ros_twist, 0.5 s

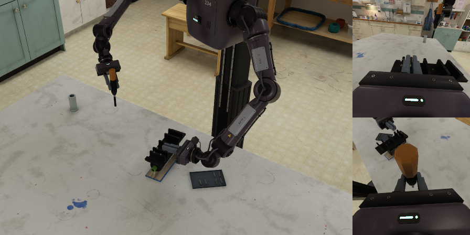R 487 -220 239, 19 74 -65, 97 -25 0, 28. L 487 189 142, 42 -91 -7, -91 -42 -1, 6. Base. Camera 1302 1258 1332, -50 -62 -61, -78 62 1

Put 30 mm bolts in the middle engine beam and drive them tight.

right_twist: {linear: {x: 0.000, y: 0.000, z: 0.000}, angular: {x: 0.00, y: 0.00, z: 0.00}}
right_gripper: {position: 0.000}
left_twist: {linear: {x: -0.002, y: 0.001, z: -0.006}, angular: {x: 0.00, y: 0.00, z: 0.00}}
left_gripper: {position: 0.004}
cmd_vel: {linear: {x: 0.000, y: 0.000}, angular: {z: 0.000}}
